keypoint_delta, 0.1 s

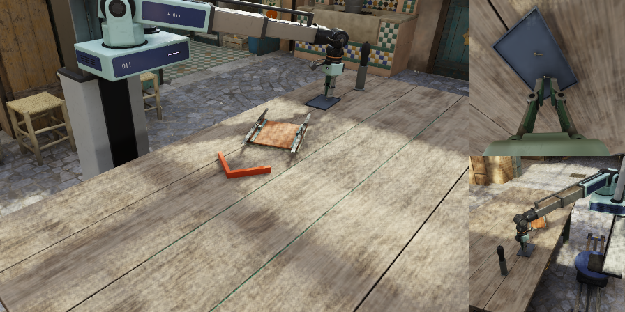R 395 575 1543, -3 100 -1, -35 0 94, 11. Base. Camera 610, 0 50 87, 100 0 0

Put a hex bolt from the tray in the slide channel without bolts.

R510500500473499499483499493 B500500500
